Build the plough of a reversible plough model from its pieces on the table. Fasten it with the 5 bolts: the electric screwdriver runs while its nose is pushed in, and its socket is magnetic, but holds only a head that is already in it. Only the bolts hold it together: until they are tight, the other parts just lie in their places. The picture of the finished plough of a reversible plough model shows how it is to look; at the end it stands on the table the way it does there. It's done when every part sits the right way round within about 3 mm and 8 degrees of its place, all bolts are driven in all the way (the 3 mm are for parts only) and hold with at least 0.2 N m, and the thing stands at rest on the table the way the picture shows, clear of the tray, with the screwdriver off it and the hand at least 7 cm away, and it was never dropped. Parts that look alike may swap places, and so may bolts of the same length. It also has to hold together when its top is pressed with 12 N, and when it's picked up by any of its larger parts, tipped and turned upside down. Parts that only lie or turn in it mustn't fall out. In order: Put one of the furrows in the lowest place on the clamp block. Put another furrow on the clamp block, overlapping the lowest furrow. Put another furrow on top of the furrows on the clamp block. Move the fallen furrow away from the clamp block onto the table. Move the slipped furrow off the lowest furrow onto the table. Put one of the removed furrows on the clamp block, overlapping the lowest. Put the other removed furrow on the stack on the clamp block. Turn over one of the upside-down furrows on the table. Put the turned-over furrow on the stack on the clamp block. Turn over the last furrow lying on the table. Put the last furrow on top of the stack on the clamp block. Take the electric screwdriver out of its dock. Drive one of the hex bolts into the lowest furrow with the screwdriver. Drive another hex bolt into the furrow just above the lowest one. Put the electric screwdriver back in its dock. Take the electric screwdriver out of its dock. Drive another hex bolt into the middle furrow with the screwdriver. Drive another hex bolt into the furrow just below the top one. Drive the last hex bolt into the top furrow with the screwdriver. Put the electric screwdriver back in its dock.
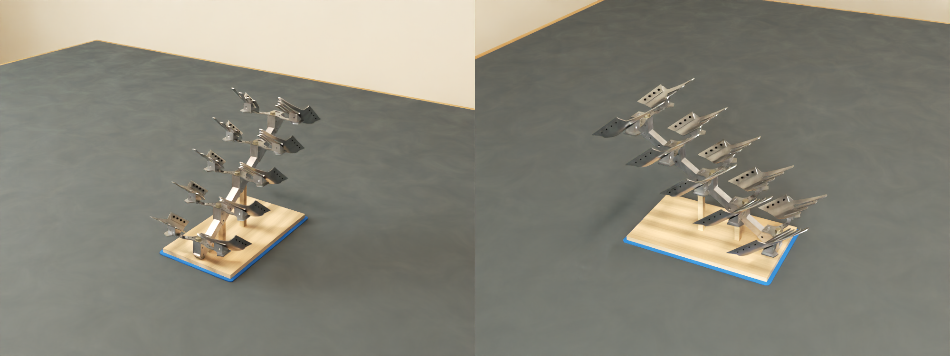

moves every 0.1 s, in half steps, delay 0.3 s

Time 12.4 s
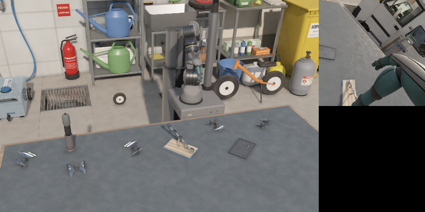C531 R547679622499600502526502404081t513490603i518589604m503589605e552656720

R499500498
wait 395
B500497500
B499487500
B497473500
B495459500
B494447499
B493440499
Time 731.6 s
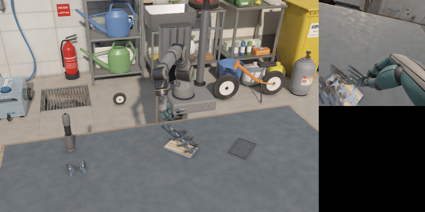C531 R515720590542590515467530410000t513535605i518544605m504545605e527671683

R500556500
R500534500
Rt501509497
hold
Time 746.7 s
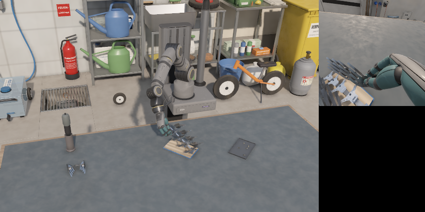C531 R516743591554584501470521407000t513535605i518545606m503544605e520672686

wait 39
Ri499493497
Rm501496498
hold
hold
Rt499509496m500497498
hold
Ri499494498
hold
hold
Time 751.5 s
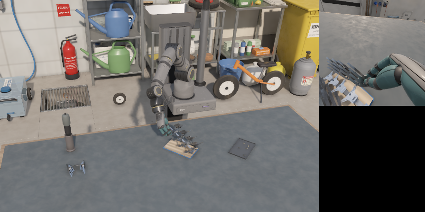C531 R516743591554584501470521407000t513535605i518545605m504544605e520672686

hold
hold
hold
hold
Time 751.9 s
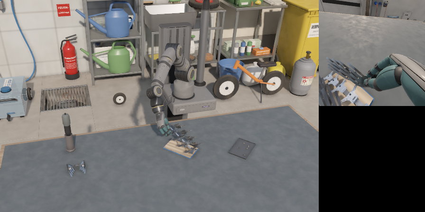C531 R516743591554584501470521407000t513535604i518545606m504544605e520672686

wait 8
Ri500493498
hold
hold
Rm500498499
Rt500510497
hold
hold
hold
hold
hold
Ri498493497
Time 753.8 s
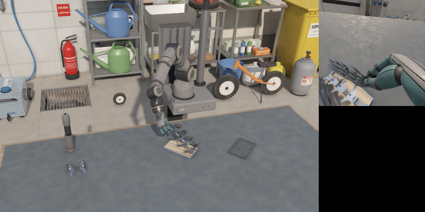C531 R516743591554584501470521407000t513535605i519545606m504544605e520672686

hold
Ri499493497
hold
hold
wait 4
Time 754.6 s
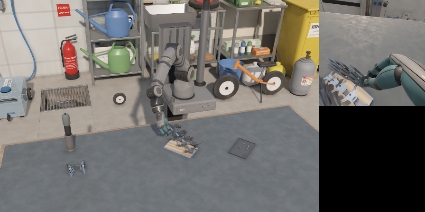C531 R516743591554584501470521407000t513535605i518545606m504544605e520672686

R499500498498500501500
R500500500496500501500
R502498499493500504500
R502498499493500504500
R502498499493500504500
R502500499492500502500
R502500499492500500500
R500500500493500498500
